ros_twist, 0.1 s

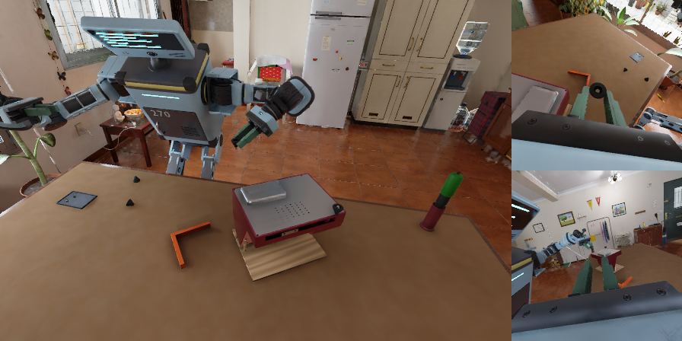R 552 -138 372, 0 99 10, 100 0 -1, 18. L 465 424 299, 50 -64 -59, -79 -61 0, 28. Base. Camera 1137 600 649, -82 -15 -55, -20 98 3

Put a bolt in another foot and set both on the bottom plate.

right_twist: {linear: {x: 0.000, y: 0.000, z: 0.000}, angular: {x: 0.00, y: 0.00, z: 0.00}}
right_gripper: {position: 0.018}
left_twist: {linear: {x: -0.035, y: 0.210, z: -0.042}, angular: {x: -0.01, y: -0.02, z: 0.15}}
left_gripper: {position: 0.000}
cmd_vel: {linear: {x: 0.000, y: 0.000}, angular: {z: 0.00}}
